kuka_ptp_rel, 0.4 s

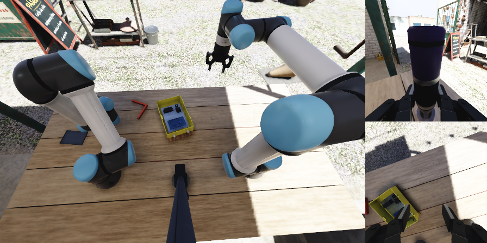R joints 7 -1 93 93 90 25, 530 -232 331, 0 0 -100, -32 -95 0, 63. L joints -23 36 137 244 126 11, 536 626 154, 48 84 -26, 87 -50 0, 35. Camera -94 -4 847, 50 -3 -87, -6 -100 0

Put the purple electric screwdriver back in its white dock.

L: PTP_REL {A1 -0.04, A2 2.89, A3 -0.30, A4 2.59, A5 -0.03, A6 -0.01}
L: GRIP(25.5)
